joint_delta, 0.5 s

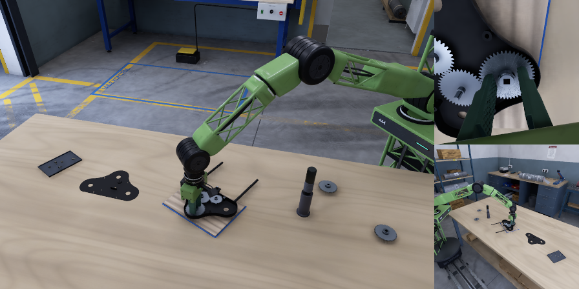R joints 1 65 63 0 52 48, 1095 -18 18, 0 0 -100, 75 66 0, 29. Torso joints 640. Base. Camera 1398 792 923, -35 -73 -59, -90 43 0

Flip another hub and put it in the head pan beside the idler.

R500481498500522500521 B500500500
